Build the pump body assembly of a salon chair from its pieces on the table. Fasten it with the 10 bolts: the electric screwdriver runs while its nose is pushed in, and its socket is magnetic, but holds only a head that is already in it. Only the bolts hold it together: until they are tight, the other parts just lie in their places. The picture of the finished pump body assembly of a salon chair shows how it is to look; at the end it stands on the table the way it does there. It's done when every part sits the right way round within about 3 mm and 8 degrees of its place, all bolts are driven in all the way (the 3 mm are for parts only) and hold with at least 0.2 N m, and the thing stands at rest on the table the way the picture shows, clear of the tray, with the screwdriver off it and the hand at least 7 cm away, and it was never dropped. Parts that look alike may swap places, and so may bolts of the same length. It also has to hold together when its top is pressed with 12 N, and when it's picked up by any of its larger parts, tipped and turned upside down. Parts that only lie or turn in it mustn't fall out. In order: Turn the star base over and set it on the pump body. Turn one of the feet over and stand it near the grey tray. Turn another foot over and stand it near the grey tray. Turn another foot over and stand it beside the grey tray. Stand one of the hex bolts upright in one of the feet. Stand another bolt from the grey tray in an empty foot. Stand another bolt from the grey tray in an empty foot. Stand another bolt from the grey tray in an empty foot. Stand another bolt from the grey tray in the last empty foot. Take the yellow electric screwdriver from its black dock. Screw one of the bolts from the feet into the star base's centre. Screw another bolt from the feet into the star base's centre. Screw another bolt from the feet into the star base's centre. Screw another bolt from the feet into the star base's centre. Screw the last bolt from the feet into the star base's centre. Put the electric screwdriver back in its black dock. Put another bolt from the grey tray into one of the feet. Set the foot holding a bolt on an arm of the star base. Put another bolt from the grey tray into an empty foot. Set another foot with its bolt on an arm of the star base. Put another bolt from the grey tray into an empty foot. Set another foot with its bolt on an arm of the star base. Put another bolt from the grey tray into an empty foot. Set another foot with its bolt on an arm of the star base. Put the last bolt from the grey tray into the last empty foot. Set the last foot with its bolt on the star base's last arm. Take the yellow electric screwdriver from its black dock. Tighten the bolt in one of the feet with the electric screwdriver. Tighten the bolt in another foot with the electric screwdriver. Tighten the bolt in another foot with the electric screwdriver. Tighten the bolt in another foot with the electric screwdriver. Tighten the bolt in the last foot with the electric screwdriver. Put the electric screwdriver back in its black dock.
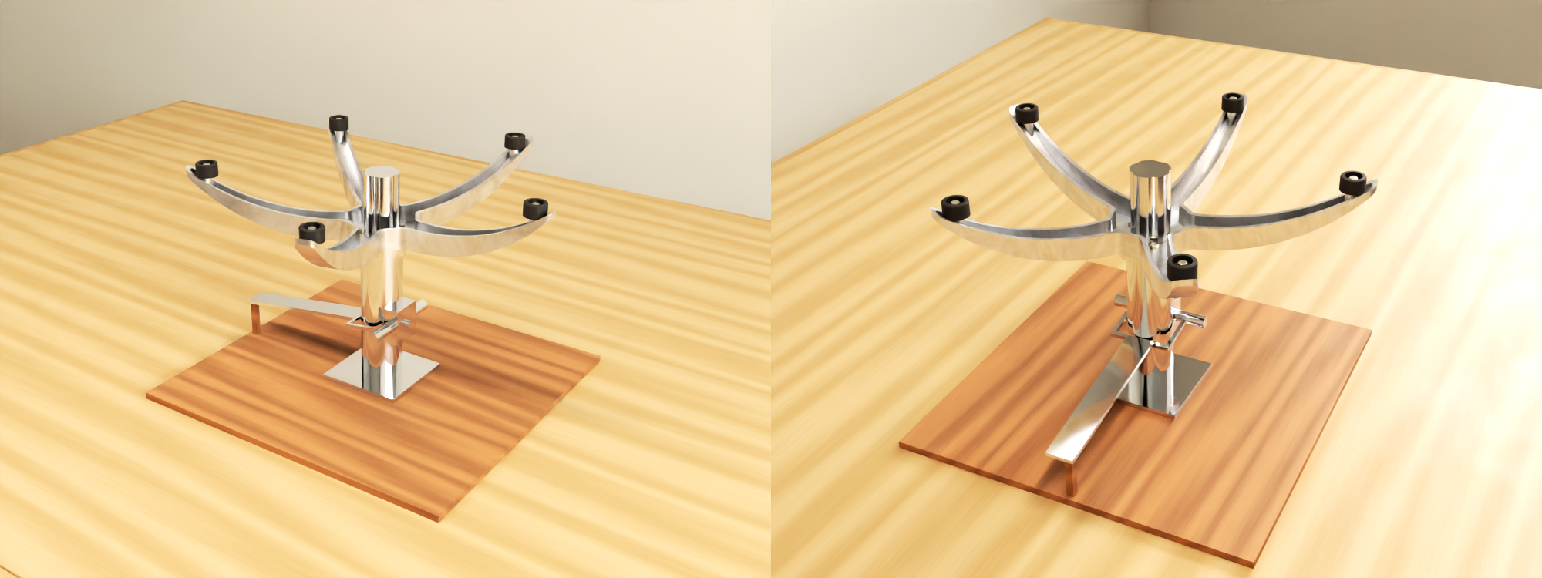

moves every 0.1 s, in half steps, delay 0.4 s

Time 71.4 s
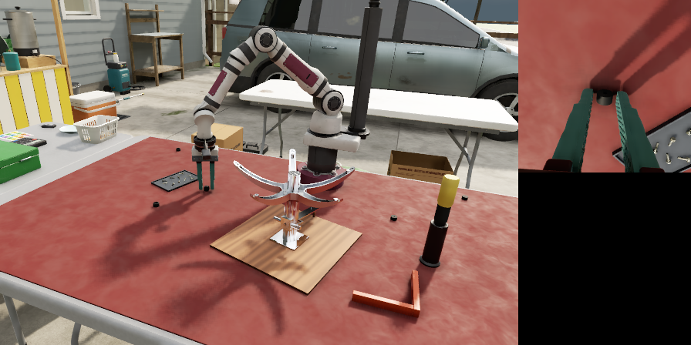C524 R461638527499600505400500492026

R500502500462500497500
R500502502462498497500
R500504502462498497500
R498504501462500497500
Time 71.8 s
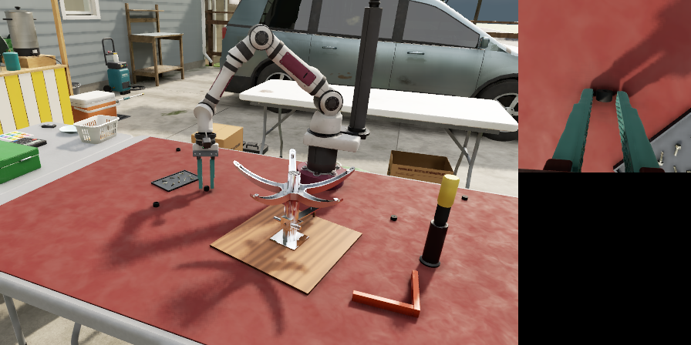C524 R461638528501598478400500492026

R500504500468500498500
R500502500478500498488
R500502500488500499500
hold
